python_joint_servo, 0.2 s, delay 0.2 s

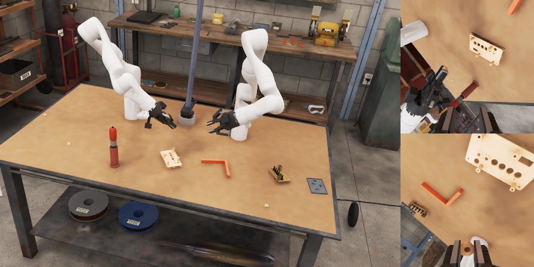R joints -14 44 -52 103 -18 42 135, 399 19 201, -26 67 -70, -57 -69 -44, 15. L joints -4 32 23 98 -54 94 -94, 467 232 272, -10 -81 -57, 61 41 -68, 28. Camera 1915 461 1125, -84 -16 -52, -23 97 8
right.servo_j([-0.236, 0.765, -0.907, 1.792, -0.313, 0.737, 2.358])
right.gripper.move(0.015)
left.servo_j([-0.072, 0.563, 0.402, 1.714, -0.947, 1.644, -1.639])
left.gripper.move(0.028)

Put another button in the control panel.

right.servo_j([0.217, 0.616, -0.567, 1.790, -0.010, 0.708, 2.025])
right.gripper.move(0.008)
left.servo_j([-0.094, 0.617, 0.447, 1.575, -0.827, 1.584, -1.582])
